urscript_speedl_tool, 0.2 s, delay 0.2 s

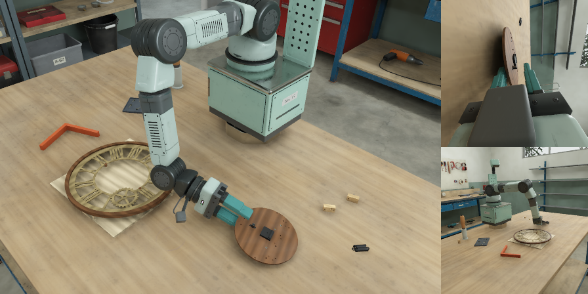R 72 746 668, 86 30 -41, 27 -95 -13, 40. Camera 791, 1 62 79, 100 -2 0

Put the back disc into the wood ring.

speedl(in_tool([-0.001, -0.009, -0.028, 0.00, 0.00, 0.00]), a=5)
rq_move(147)
